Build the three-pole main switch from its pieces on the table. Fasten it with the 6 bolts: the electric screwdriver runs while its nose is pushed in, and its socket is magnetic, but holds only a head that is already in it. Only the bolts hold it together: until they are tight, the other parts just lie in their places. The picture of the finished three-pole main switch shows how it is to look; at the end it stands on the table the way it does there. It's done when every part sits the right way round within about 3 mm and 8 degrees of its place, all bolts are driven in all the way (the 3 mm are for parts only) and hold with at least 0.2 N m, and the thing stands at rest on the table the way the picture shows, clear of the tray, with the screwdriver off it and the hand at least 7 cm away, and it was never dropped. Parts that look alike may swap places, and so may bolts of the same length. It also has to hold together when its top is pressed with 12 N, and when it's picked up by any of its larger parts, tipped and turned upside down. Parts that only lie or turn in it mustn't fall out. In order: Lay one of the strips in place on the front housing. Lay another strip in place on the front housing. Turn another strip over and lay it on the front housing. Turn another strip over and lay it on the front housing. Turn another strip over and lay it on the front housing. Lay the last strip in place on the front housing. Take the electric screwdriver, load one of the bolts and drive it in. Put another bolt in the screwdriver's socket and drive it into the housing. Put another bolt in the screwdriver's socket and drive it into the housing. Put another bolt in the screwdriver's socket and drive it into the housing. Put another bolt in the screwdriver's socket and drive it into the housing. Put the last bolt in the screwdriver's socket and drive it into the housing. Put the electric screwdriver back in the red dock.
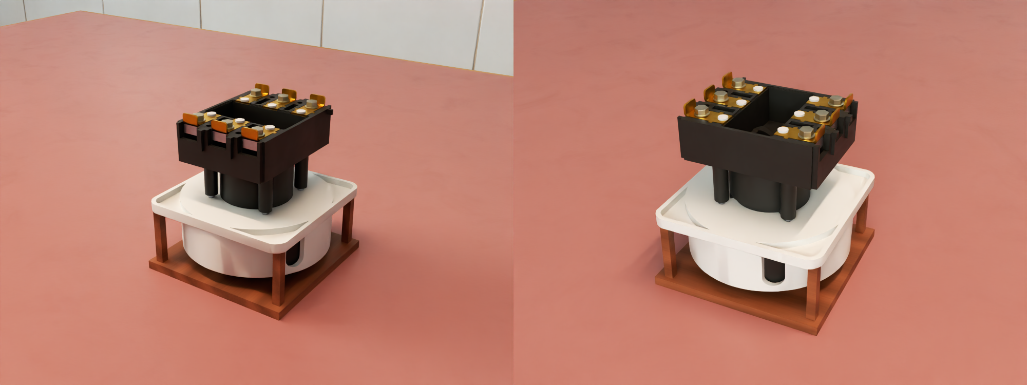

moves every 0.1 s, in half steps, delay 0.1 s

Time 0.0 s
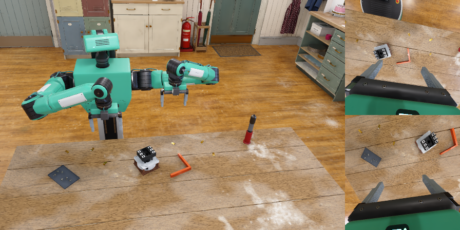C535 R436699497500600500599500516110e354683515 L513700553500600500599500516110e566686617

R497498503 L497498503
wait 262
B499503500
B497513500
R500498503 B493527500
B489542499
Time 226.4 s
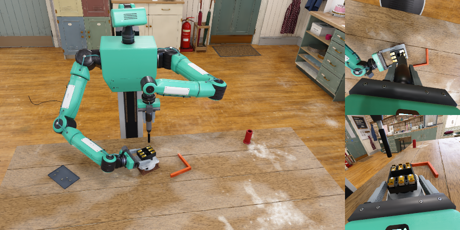C535 R476768528579526556558500419090e363743558 L482718540501600500599499516034e567680569

R442466465494498503500
R440460469487498504460
R429478475473494510460
R414502476462490516460
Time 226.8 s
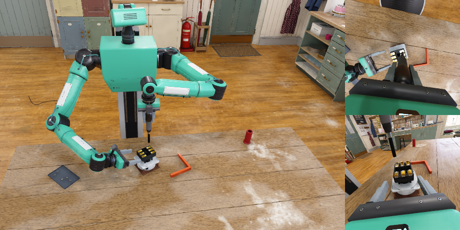C535 R463761521578531555559496419072e355738556 L481718540501600500599499516034e567680569

R405516476456488519460
R404520475458486517460
R404524475459484519500
R402526474458482520500
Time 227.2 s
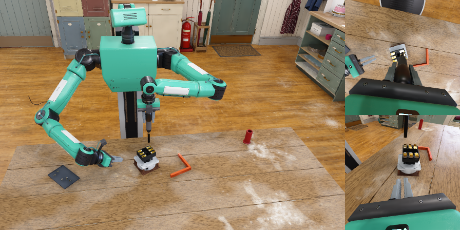C535 R444765515567557548567480429009e342730555 L481718540501600500599499516034e567680569

R402524474459480521500
R402520471461480523500
R404520472463478523500
R404522472463476523500
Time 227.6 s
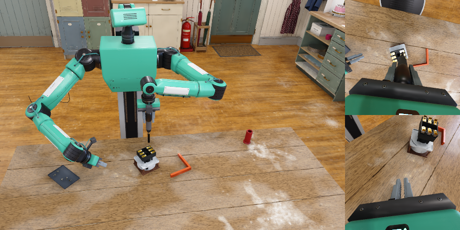C535 R423770509550578536580473446009e332722557 L481718540501600500599499516034e567680569

R404520472465476524500
R404518475466476526500
R402516476468474527500
R404518478470474527500
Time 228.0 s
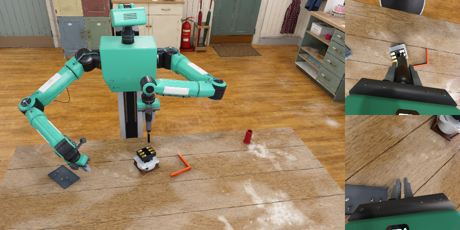C535 R402775503530593521592477469009e323715559 L481718540501600500599499516034e567680569

R407520478473474527500
R415522481476476527500
R429522483480480523500
R446522486485484518500
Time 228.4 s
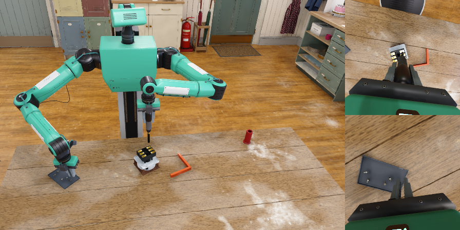C535 R383780499509599507599492489009e317710563 L481718540501600500599499516034e567680569

R462518490490490513500
R476512496493494510500
R489504500
R499500501499498501500
